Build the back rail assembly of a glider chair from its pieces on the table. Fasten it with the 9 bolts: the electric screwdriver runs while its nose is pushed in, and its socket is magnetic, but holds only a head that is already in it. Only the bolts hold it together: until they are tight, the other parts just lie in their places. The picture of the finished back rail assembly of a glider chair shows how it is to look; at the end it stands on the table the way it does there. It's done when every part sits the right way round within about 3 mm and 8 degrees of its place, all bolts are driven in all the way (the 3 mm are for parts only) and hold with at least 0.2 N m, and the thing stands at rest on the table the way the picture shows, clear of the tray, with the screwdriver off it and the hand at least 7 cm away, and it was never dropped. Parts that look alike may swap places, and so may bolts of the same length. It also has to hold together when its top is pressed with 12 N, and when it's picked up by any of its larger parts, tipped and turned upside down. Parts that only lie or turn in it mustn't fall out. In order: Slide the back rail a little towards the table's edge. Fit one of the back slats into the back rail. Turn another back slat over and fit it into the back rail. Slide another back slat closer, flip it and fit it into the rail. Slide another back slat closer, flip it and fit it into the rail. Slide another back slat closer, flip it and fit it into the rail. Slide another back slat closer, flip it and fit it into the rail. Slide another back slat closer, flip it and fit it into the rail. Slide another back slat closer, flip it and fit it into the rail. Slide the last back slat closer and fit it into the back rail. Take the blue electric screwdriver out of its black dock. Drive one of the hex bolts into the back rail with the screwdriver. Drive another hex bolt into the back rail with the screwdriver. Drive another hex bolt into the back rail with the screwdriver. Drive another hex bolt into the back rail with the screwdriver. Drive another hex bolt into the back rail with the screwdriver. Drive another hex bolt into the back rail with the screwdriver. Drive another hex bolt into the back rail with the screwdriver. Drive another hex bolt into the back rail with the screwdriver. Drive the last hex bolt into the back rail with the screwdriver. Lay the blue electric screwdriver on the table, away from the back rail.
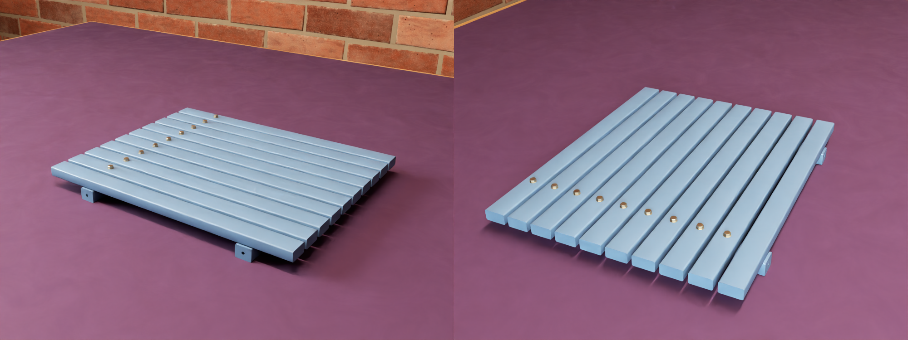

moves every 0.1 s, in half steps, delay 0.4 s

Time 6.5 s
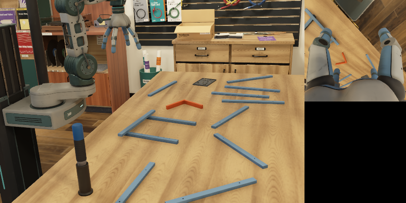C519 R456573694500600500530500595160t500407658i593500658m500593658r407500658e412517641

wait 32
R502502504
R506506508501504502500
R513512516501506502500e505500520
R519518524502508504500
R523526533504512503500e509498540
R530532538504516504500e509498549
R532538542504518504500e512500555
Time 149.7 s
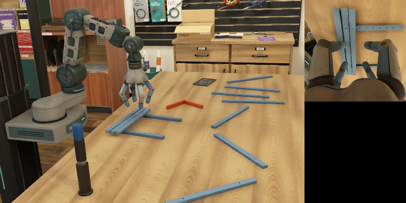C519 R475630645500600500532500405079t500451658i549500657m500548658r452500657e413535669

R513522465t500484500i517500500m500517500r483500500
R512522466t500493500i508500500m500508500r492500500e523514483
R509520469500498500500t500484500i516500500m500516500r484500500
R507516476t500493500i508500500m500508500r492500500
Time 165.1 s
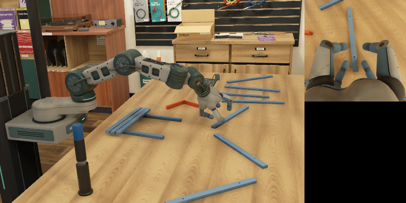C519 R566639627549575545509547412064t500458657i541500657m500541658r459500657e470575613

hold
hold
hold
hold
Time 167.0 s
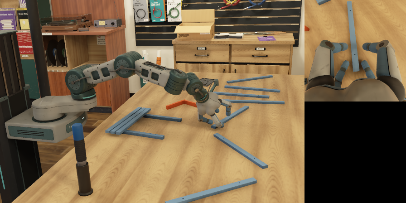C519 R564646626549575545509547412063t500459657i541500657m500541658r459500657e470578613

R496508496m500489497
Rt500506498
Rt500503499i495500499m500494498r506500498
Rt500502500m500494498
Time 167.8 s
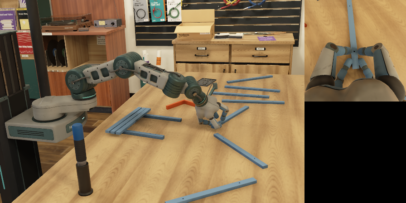C519 R563649624549575545509547412031t500475654i521500653m500525655r474500655e470578613

R494502500500502500500t500509496i487500493m500480491r520500491
R490502501500504500500t500516491i477500485m500470482r530500483
R483500503500506500500m500470482
R479502501500508500500t500511495i485500492m500468481r532500482
R477502503499510501500t500507498i491500496
R475502503499512501500r531500482
R470502504499512501500t500509496i490500494m500467480r532500480
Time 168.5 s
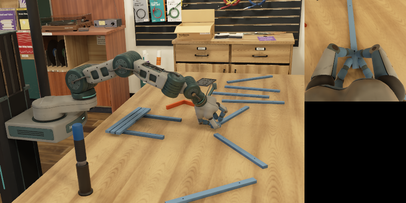C519 R562649625550575544508547412020t500484651i510500648m500523655r476500655e469577614

R462506504500514503500t500510495i489500493r530500481
R458506505500518503500
R449506505500520503500t500509495
R442506507500522506500i490500493m500469481r529500481
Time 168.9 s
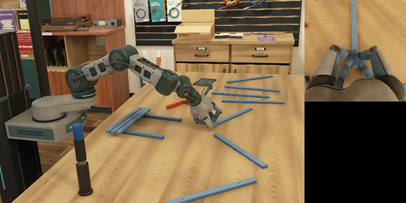C519 R558648625553574540502546411014t500488650i505500646m500521654r480500654e465571619

R441506505500524506500t500508495i491500494m500470482r529500482e453466543
R439506507500524506500t500508496r528500483
R439506507500524503500i492500495m500471483
R443508505500522503500t500507496r527500483
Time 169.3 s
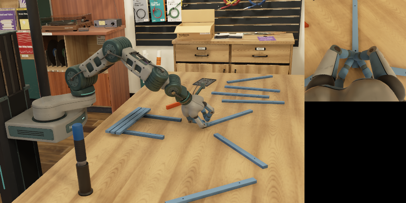C519 R549648625558575533491546412014t500488651i504500647m500521655r480500655e458563625

R449508505500520506500t500507496i493500495m500472484r526500484
R456508504500518506500t500506497i494500496m500473485r525500485
R460508503501516504500m500474485r524500486
R466508503501512504500t500505497i495500497m500475486
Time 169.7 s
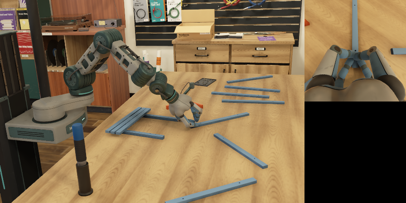C519 R538648626562575523476546414014t500488651i504500647m500521655r480500655e448555634

R475508503501510504500t500505497i496500497m500476486r523500487
R480508503501508504500t500504498i496500498m500477487r522500488
R483508503i497500498
R487508501500504503500
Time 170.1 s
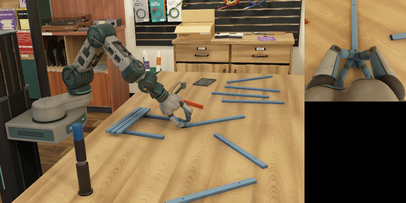C519 R529648627564576514465545418014t500488651i505500647m500521655r480500655e441551640

R490508501m500478488r521500488
R494504500t500500499i502500501m500484492r516500492
R499500501t500492503i513500506m500496498r503500498
R501496501t500481506i526500510m500511502r489500502
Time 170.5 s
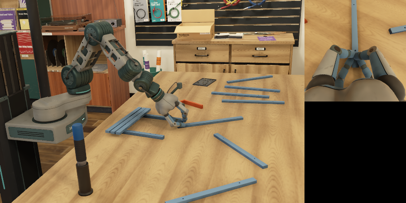C519 R526648627564576511460545420014t500487652i505500648m500521655r480500655e439549642

R504494501t500485505i522500508m500509502r490500502
R506490500t500483503i522500505m500519502r480500503
R506486500t500495501i509500502m500511502r492500502
R506478500t500492501i510500501m500510501r491500501
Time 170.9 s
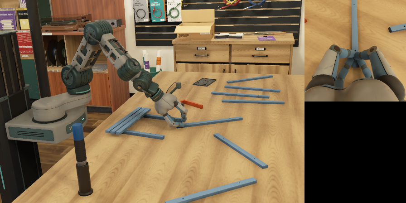C519 R525648627563577510459545421017t500485652i508500649m500521655r480500655e438548643

R503472500t500496500m500503500
R503470500r497500500
R501470501497496500500
R504472501489486503500
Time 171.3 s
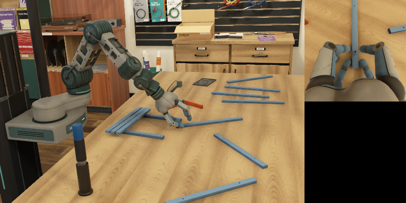C519 R525646627563577510458545421051t500466657i533500657m500535658r465500658e438548643

R507476501480476503500
R510486501472466505500
R510496501465456507500
R511500503462450507500
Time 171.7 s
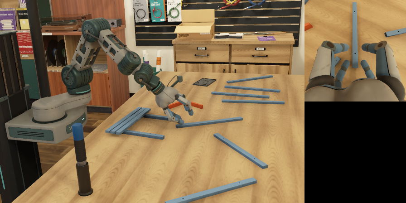C519 R526640627563577510459544420057t500462658i538500658m500538658r461500658e436545645

R513500502462446507500
R513500504463444508500
R514502503463442508500
R514502503465442510500e521514504
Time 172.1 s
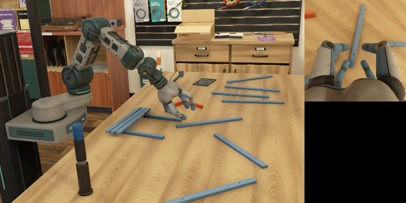C519 R527637628558581509479526406058t500462657i539500658m500538658r461500658e436544647

R511500503467442510500
R513500504467440510500
R514500500469440508500
R514502503470438510500
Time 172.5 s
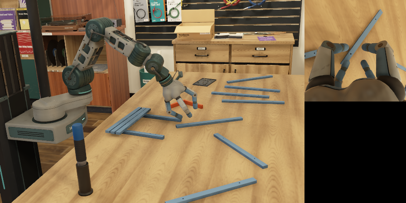C519 R530637628550586508519499402058t500462657i539500658m500538658r461500658e440546647

R513500504473438510500
R514502503474438511500
R514502503477436511500
R514500503477436511500
